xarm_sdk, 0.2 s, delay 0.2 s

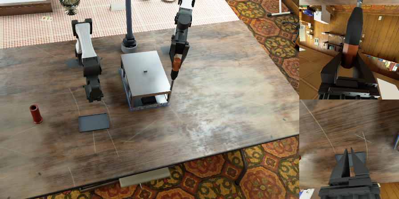R 392 -300 845, 0 0 -100, 0 100 0, 11. L 483 94 1065, 86 -39 -33, 41 91 0, 34. Camera 1401 -410 2071, -58 25 -78, 29 95 9
right.set_servo_cartesian([392.2, -300.0, 844.9, -179.7, -0.2, -179.9])
right.set_gripper_position(121)
left.set_servo_cartesian([483.5, 93.7, 1064.7, -179.7, 70.4, 155.9])
left.set_gripper_position(383)

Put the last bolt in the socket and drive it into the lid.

right.set_servo_cartesian([391.9, -300.1, 844.9, -179.7, -0.2, -180.0])
left.set_servo_cartesian([484.0, 93.9, 1063.5, -179.5, 70.3, 156.2])
left.set_gripper_position(268)
